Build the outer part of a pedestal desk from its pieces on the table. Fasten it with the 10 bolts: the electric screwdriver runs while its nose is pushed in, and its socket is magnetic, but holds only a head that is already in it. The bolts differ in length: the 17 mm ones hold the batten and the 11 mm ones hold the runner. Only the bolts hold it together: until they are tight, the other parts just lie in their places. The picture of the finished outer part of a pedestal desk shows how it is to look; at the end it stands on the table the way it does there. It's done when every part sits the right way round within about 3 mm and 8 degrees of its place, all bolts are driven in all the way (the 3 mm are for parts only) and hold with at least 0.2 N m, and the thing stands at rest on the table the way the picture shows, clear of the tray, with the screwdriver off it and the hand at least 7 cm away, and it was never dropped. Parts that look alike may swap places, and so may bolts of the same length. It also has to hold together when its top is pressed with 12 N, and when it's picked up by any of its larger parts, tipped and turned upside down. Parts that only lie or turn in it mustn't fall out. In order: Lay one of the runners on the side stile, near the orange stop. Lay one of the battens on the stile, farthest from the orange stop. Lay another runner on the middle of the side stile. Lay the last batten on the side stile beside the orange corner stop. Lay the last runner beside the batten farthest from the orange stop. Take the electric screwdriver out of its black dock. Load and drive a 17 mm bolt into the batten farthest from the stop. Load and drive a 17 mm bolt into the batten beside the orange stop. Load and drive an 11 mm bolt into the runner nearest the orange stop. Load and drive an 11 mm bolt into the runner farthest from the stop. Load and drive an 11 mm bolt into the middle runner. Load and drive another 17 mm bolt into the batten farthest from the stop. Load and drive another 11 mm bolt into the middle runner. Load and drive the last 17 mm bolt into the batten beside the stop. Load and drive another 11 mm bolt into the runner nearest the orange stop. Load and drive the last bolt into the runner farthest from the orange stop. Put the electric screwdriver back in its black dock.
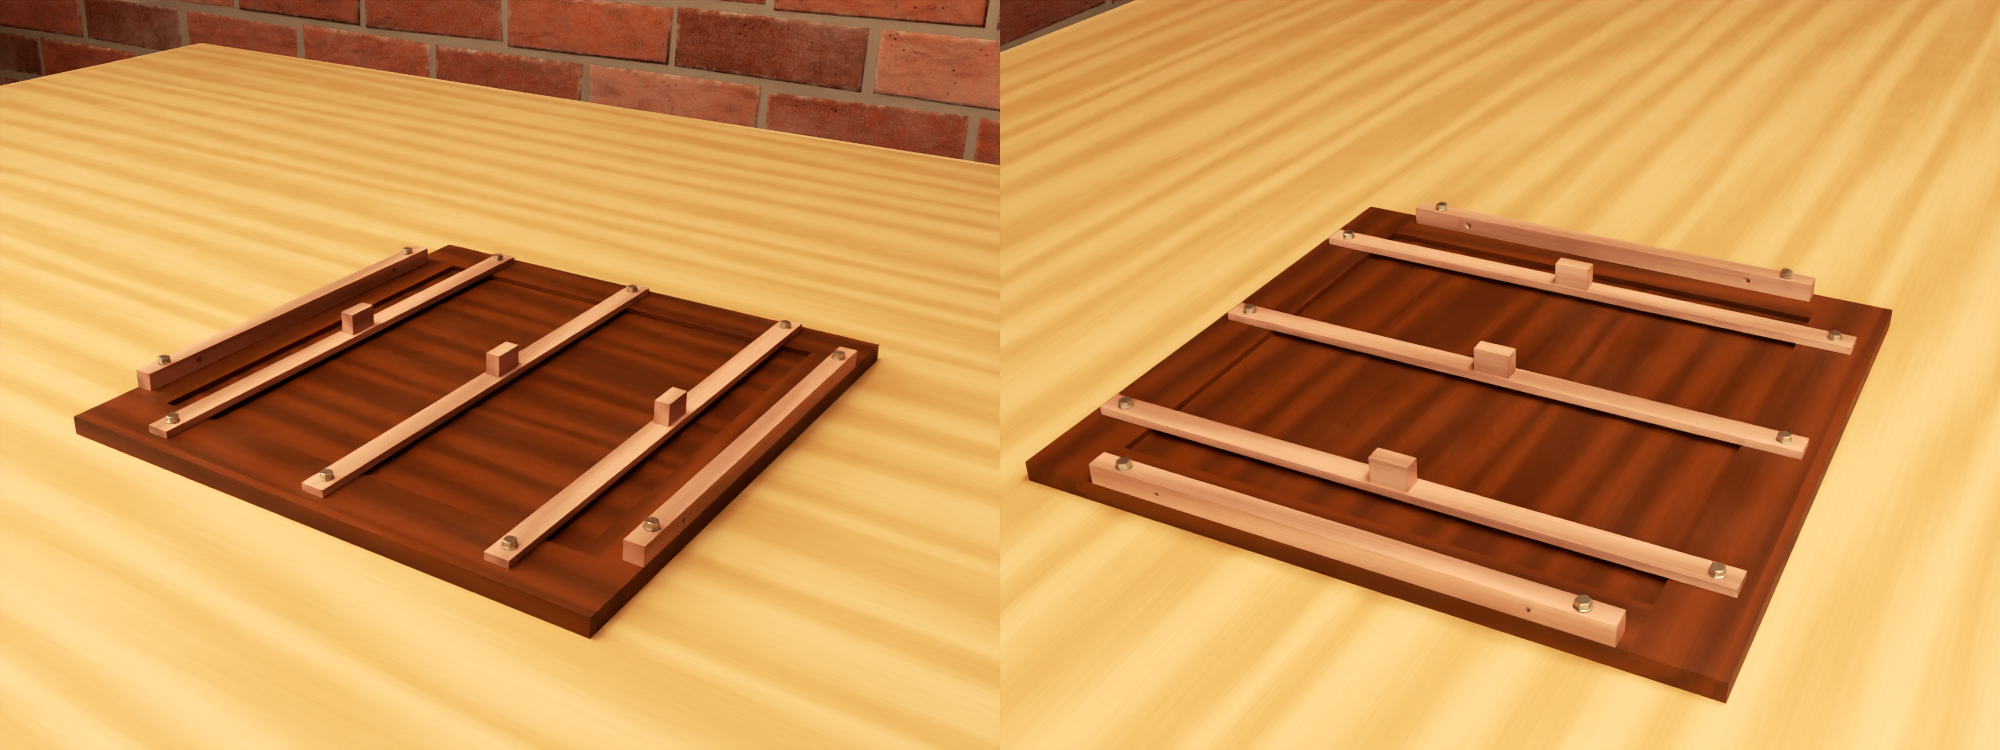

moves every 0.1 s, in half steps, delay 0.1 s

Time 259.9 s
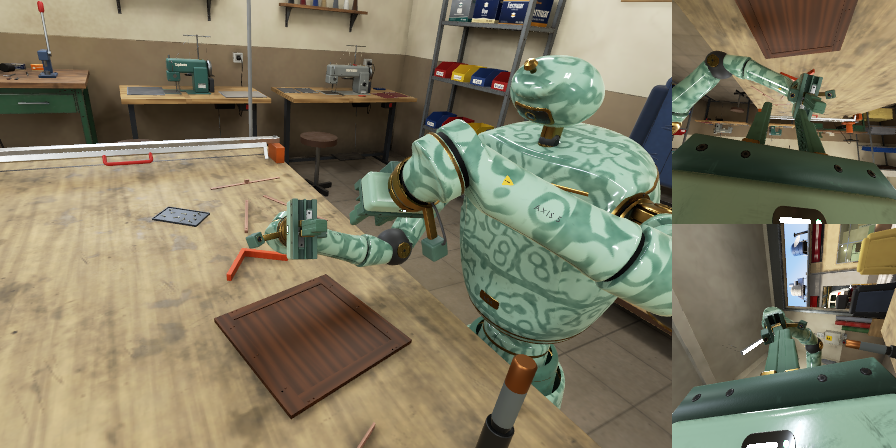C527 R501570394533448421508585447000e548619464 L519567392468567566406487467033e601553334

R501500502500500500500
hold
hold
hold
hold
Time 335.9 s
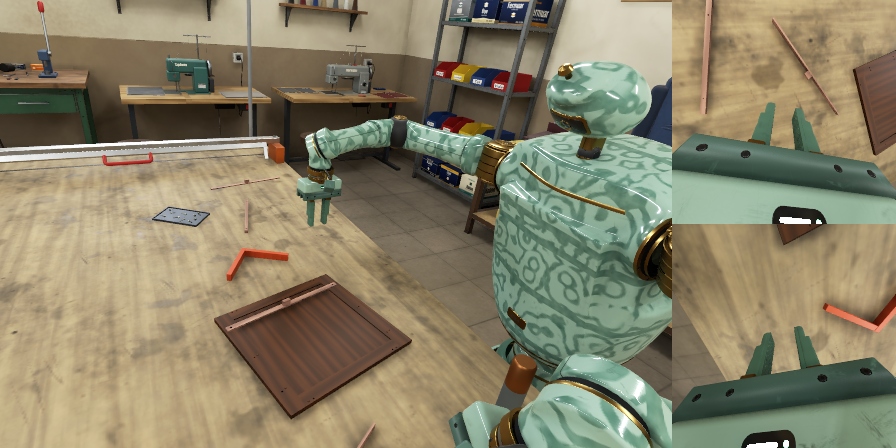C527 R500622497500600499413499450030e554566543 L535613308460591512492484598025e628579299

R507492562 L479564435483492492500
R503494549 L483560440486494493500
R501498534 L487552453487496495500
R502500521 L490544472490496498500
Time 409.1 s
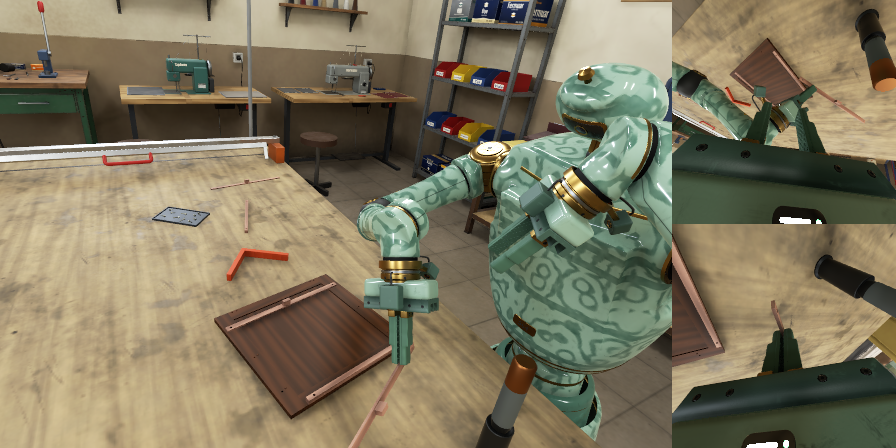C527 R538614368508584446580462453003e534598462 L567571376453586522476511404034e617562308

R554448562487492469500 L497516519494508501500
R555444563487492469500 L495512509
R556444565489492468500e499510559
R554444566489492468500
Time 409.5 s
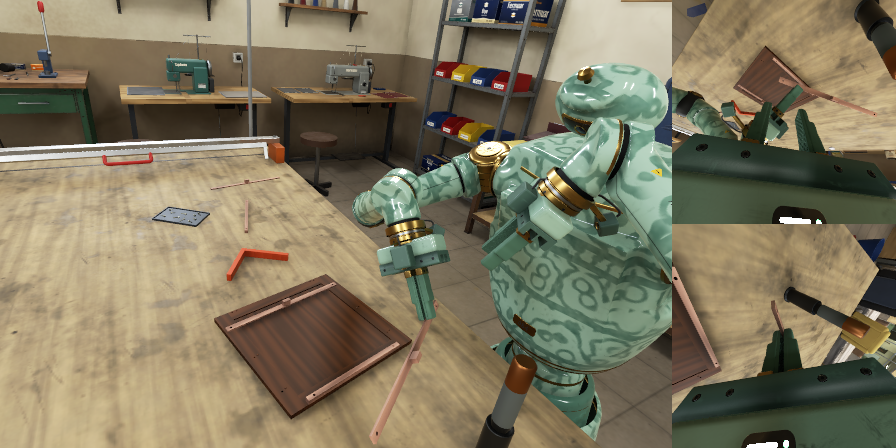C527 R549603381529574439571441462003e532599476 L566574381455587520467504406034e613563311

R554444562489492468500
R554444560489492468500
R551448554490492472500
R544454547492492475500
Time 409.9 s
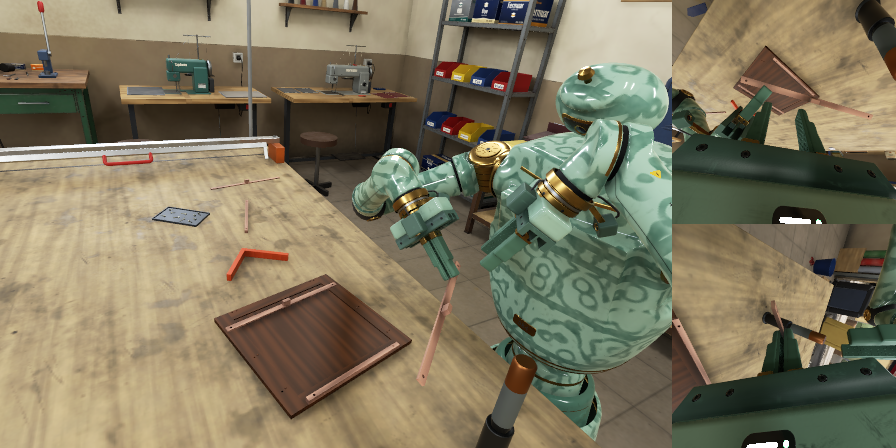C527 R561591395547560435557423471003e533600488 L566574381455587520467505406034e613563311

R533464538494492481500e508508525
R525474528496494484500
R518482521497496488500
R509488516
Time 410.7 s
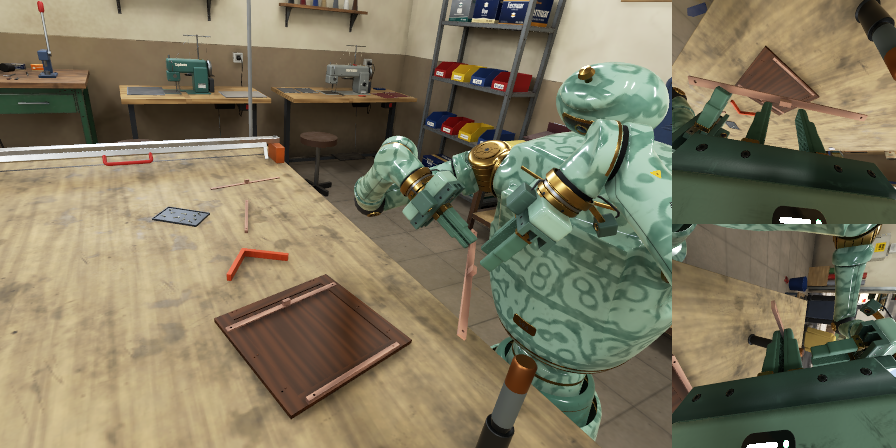C527 R569582405560547435544413478003e534601496 L566574381455587520467505406034e613563311

hold
hold
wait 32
L498504501
L494510501
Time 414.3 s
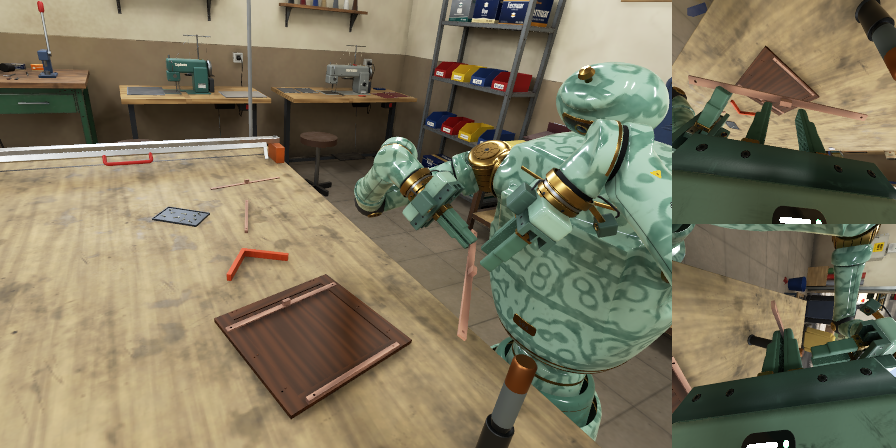C527 R569582405560546435543413478003e535602496 L566574381455587520467505406034e613563311

L492516501500502500500
R501498502 L491522504
L491524504
L491522504
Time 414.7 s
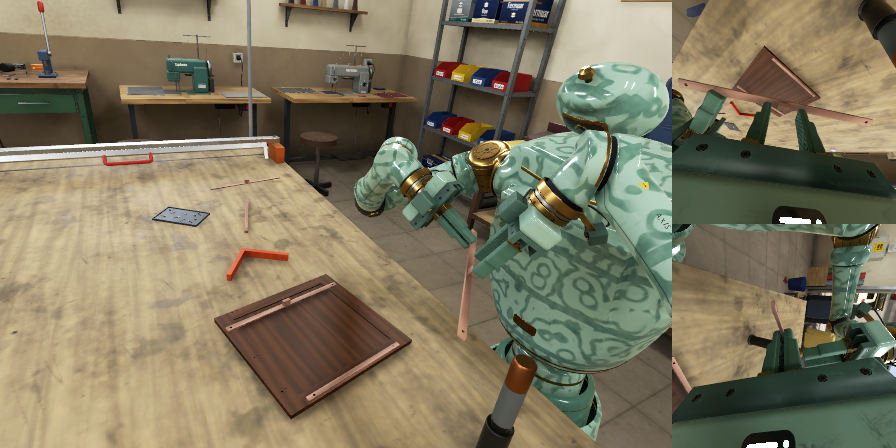C527 R569582405560546435543413478003e535602496 L564579381455587521466505406034e612566311

L493514503
L496508502
L499504503
hold
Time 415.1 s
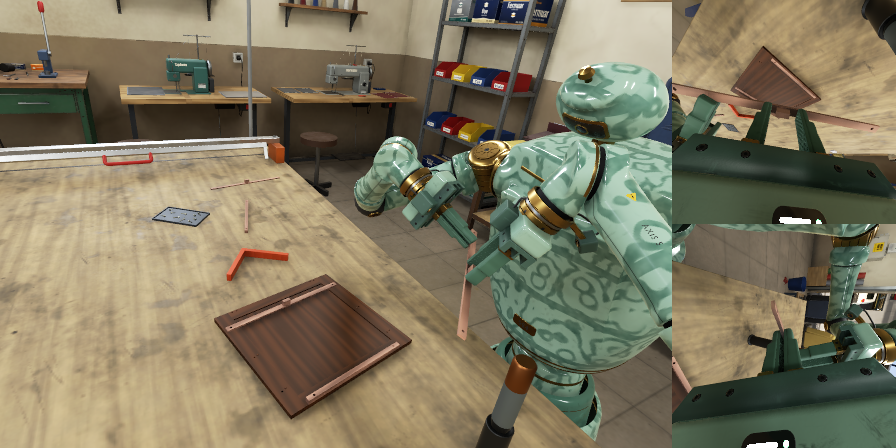C527 R569582405560546435544413478003e535601496 L563582381455587520466505406034e611570312

hold
L502498499500500500466
hold
hold
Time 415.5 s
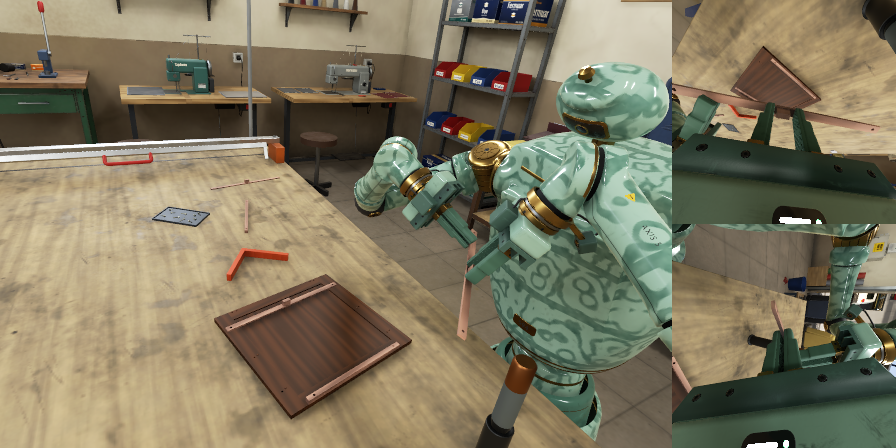C527 R569582405560546435543413478003e535602496 L563582382455587521466505406017e611570312

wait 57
R503500501500500500523
hold
L500498500
hold
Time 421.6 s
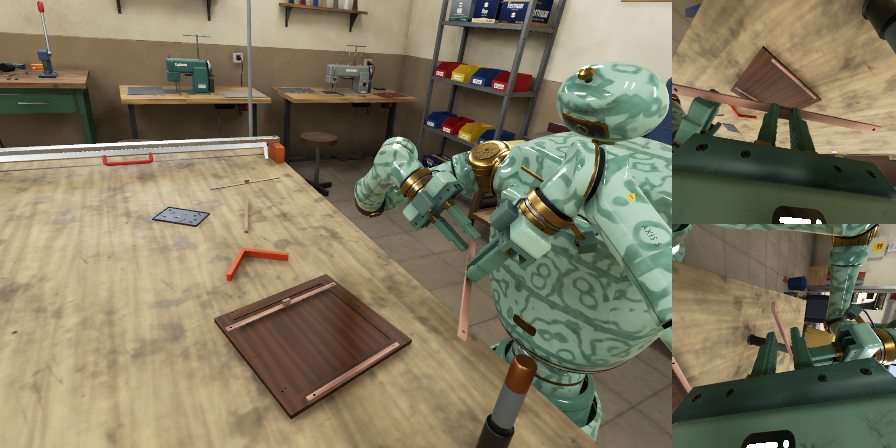C527 R570582405560546435543413478026e535602497 L563582381455587521466505406016e611570312

hold
hold
R499496503
R494492511
R485488521
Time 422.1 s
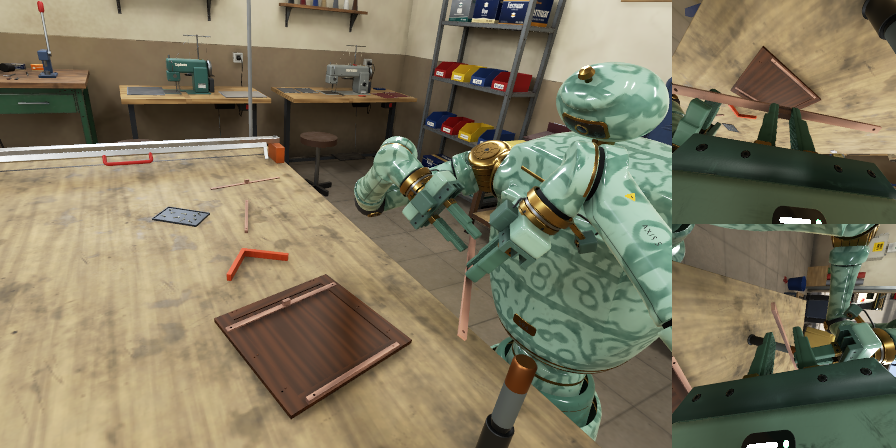C527 R569581406560546435543413478026e535601497 L562582382455587520466505406016e611570312

R472480531
R467474536 L503498501
R470476532 L504492498
R479484526 L506486498
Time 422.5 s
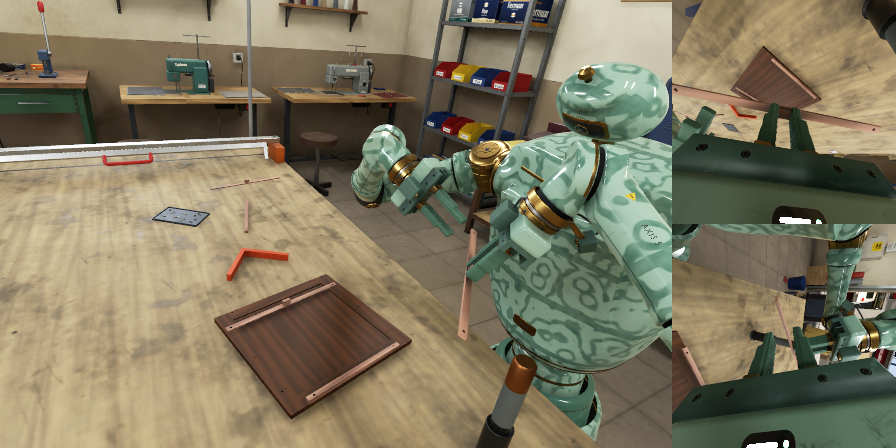C527 R563577412560546435543413478026e534598503 L563581382455587520466505406016e611570312

R487488516 L507480497e500488500
R495492509 L507480497
L503486497
L501492497
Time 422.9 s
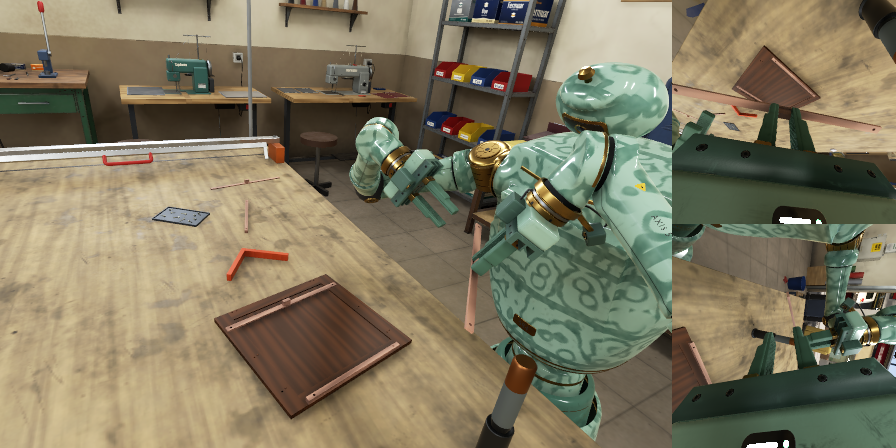C527 R560575416560546435543413478026e534595506 L564578381455587520466505406016e611567312

L502496499
hold
hold
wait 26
B500496500
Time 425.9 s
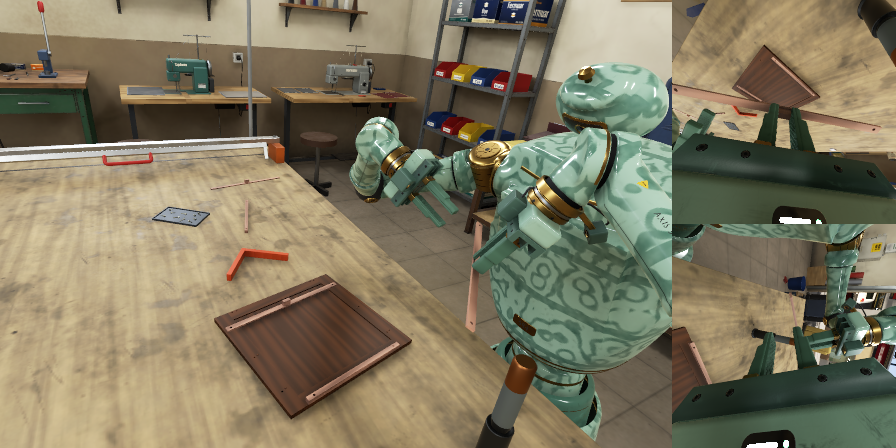C527 R560575416560546435543413478026e534595506 L564577381455587520466505406016e611566312

B500485500
R500498504 B500472500
B500461501
B500453501
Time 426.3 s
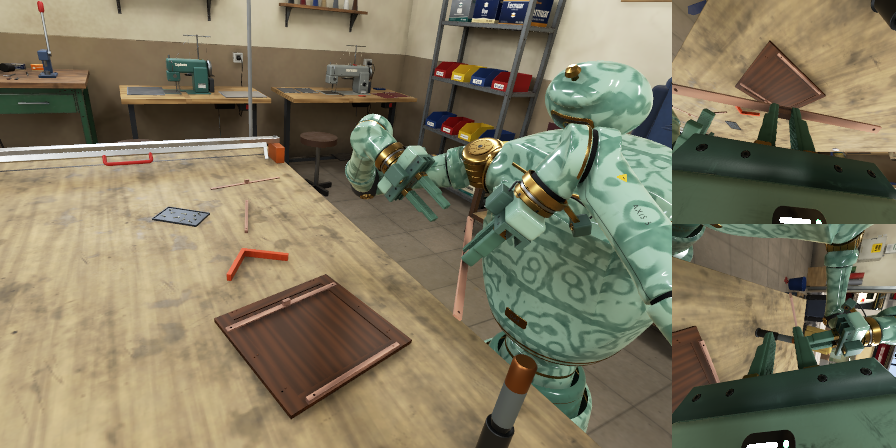C527 R557575423560546435544413478026e531595512 L560577388455587521466505406016e609566317

B500449501
B501451500
B501457500
B500467500
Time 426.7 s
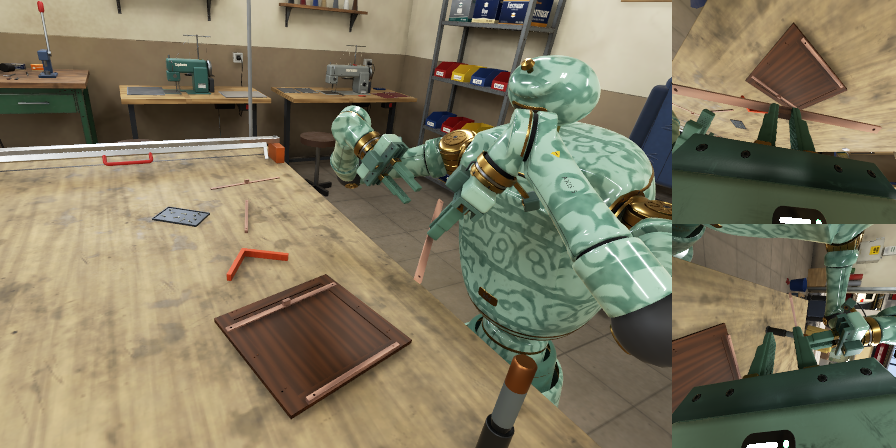C527 R547575442560546435543413479026e522595530 L550577407455587520466505406016e599566336

L504498498500500500500 B500480500
hold
hold
hold
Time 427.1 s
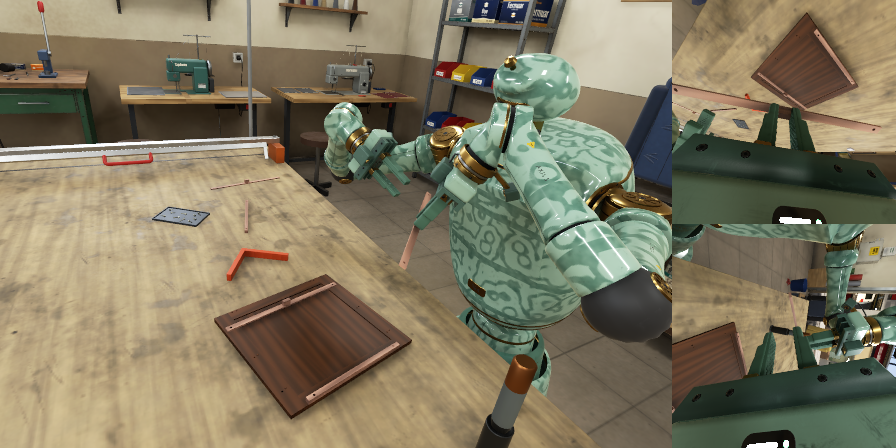C527 R544575449560546435543412479026e517595539 L547577414455587520467504406016e595566345

hold
hold
hold
hold
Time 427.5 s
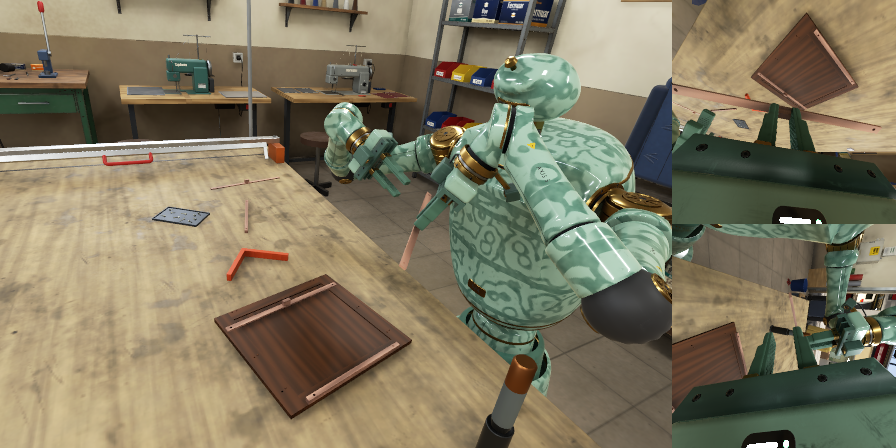C527 R544575449560546435543413479026e517595539 L547577414455587520467505406016e595566345

hold
hold
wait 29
L500500500500498500500
L496504500499492498500
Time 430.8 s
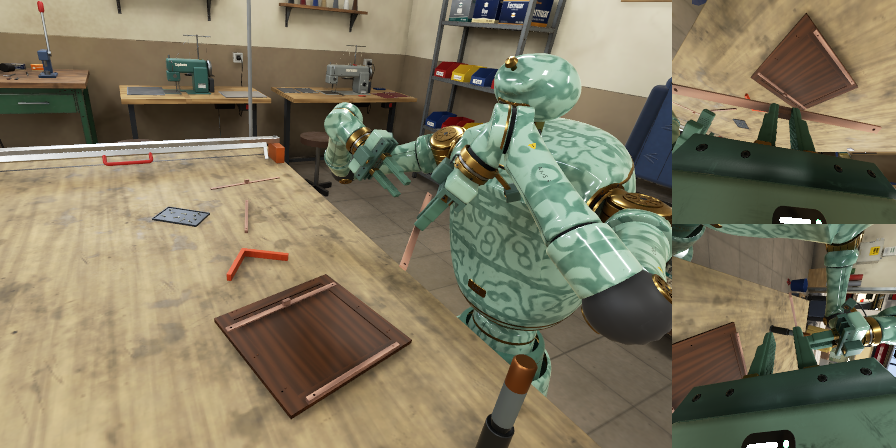C527 R544575448560546435543413479026e517595539 L547577414455587520467505406016e595566345

L488512498498482496500
L476524495498466494500
L464536496497450493500
L457544496498440490500
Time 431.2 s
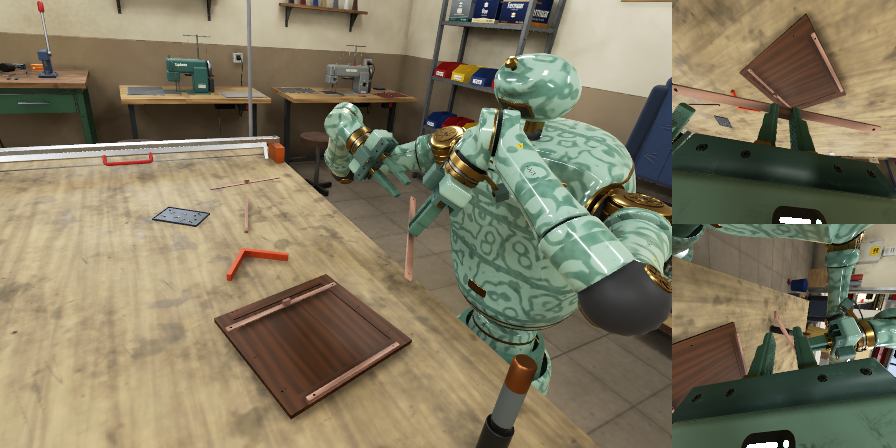C527 R544575448560546435544413479026e517595539 L543581413456589510486504401016e593564346

L457548496499434487500
L459546496501432487500
L462546497502432488500e463480542
L462548497504432490500
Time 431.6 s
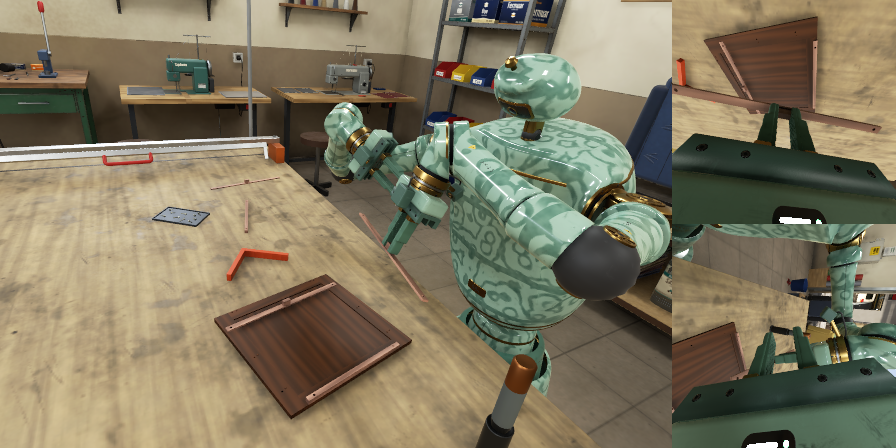C527 R544575448560546435544413479026e517595539 L534592412465593490535503407016e586557353

L462550497504434490500
L462548499507434491500
L461546501509432492500
L460544502509432492500
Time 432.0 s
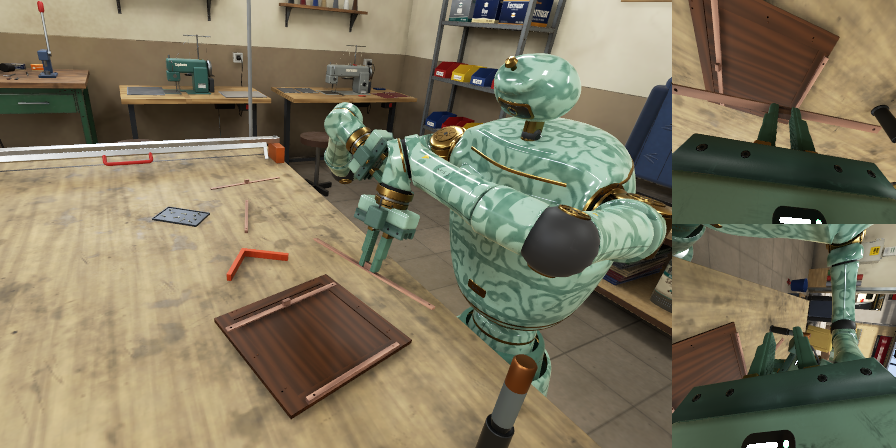C527 R544575448560546435544413478026e517595539 L525603412481596480577502436016e579555362

L458544503510432493500
L458546505513432495500
L461548506514434496500
L460550508513434499500
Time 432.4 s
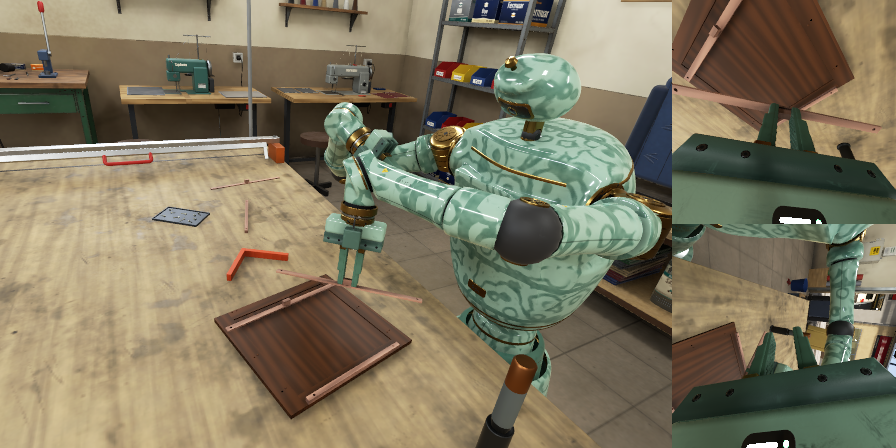C527 R544575448560546435544413478026e517595539 L516613412497598483598500483016e572557372

L456548508513432501500
L457550507514432503500
L459550506513434505500
L466550506513438505500
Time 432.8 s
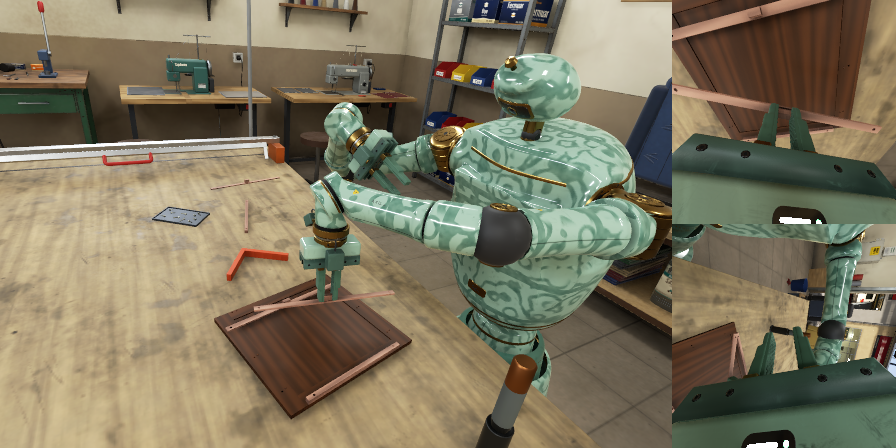C527 R544575448560546435544413478026e517595539 L506624414504600493594499533016e568563380

L475550506511444506500
L483546505507462506500
L490540507503484503500
L495532504
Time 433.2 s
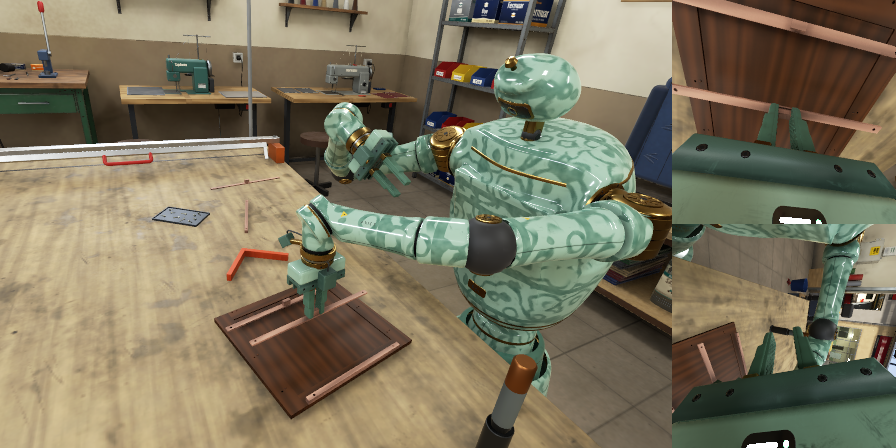C527 R544575448560546435544413478026e517595539 L501635415502600500577498563016e566570385

L498520501501498502500
L502508499
L503502501
hold
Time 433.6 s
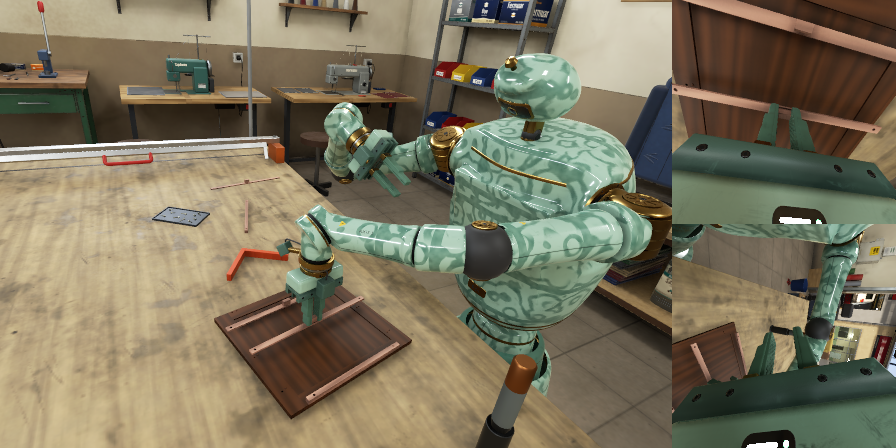C527 R544575448560546435543413479026e517595539 L500638415502600500577499564016e566573386

hold
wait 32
L502500499
L501506497499502498500
L500512496
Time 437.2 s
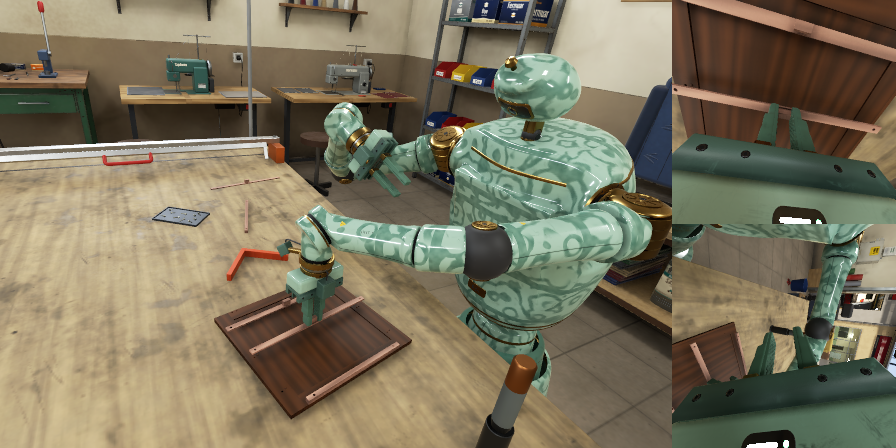C527 R544575448560546435543413479026e517595539 L500639415502600500577498564016e566574386

L499514498497500499500
L499514498
L501510497
L501506497
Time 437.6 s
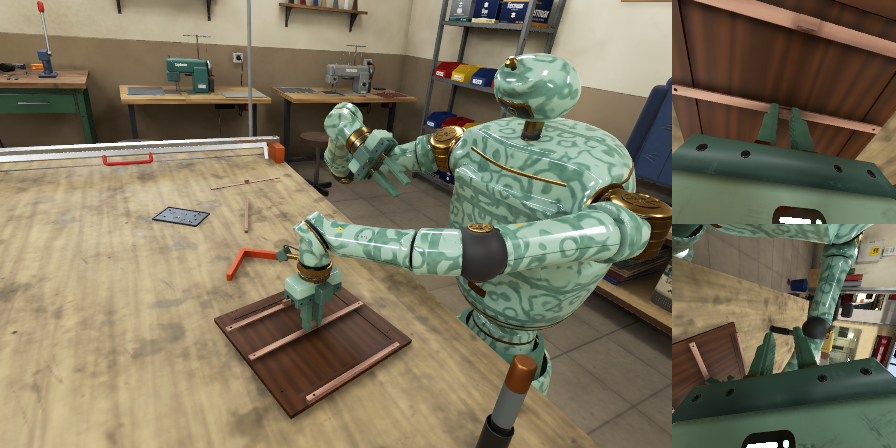C527 R544575448560546435543413479026e517595539 L500642414503600499577498564016e566576387

L502504499
L502504499
hold
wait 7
L501502497
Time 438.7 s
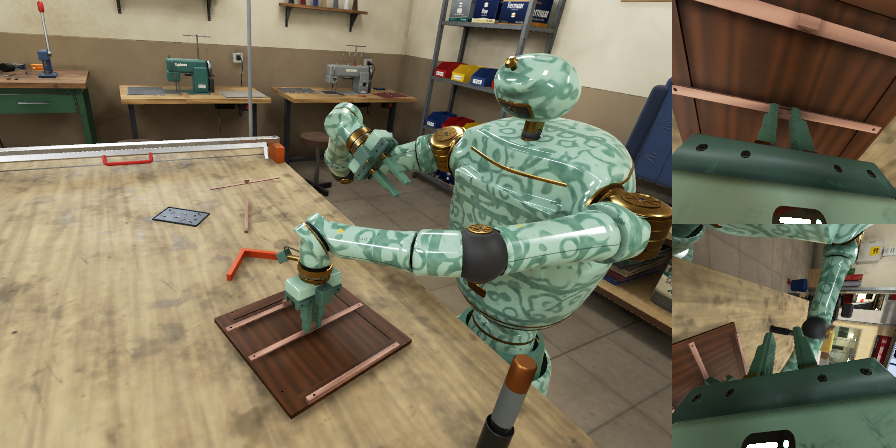C527 R544575449560546435544413479026e517595539 L500643414502600499577499564016e566576387

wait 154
L501502497500500500515
R497502503504502498500 L501502497500500500513
R492508512507504497500
R482516525517508495500 L501492502
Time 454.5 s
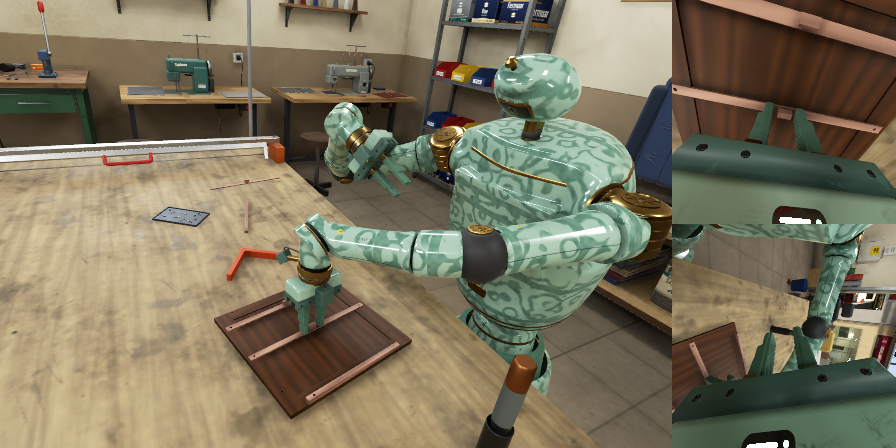C527 R544575449560546435543413477026e517595539 L500643414502600499577499564031e566576387

R470526537527514491500 L501480502
R460532550535520490500 L504460494
R451538560542526486500 L511442485500502500500
R446540567547530487500 L527436471
